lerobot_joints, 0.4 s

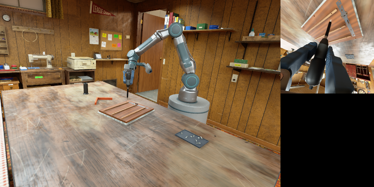R joints 46 19 111 48 63 -124, 476 -228 953, 45 49 -74, -76 65 -3, 31. Torso joints 54. Base. Camera 1193 682 1213, -64 -71 -28, -75 66 7
{"j1.pos": 46.5, "j2.pos": 18.9, "j3.pos": 111.4, "j4.pos": 48.3, "j5.pos": 63.3, "j6.pos": -124.1, "grip.pos": 34, "t1.pos": 54.2, "forward.pos": 0.0, "left.pos": 0.0, "turn_left.pos": 0.0}

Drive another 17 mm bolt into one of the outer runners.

{"j1.pos": 47.9, "j2.pos": 21.1, "j3.pos": 111.4, "j4.pos": 50.1, "j5.pos": 62.7, "j6.pos": -125.5, "grip.pos": 24, "t1.pos": 54.3, "forward.pos": 0.0, "left.pos": 0.0, "turn_left.pos": 0.0}
